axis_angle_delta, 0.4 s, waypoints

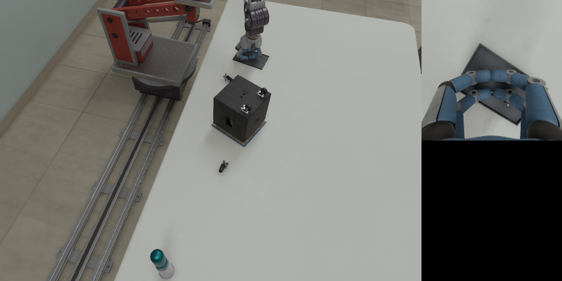R 647 -364 7, -10 20 -97, 91 42 -1, 0, tips 19 -8 130, 18 7 130, -18 9 131, -18 -9 131. Base. Camera 806 -1482 1001, -16 52 -84, 96 29 0

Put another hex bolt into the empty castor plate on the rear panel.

position: 0.1 -0.2 2.2; rotation: 0.39 -0.20 -0.90 1.7; thumb: 0.0 0.2 -0.1; index: 0.0 -0.3 -0.2; middle: 0.0 -0.5 -0.3; ring: 0.0 0.5 -0.3
base: 0.0 0.0 0.0
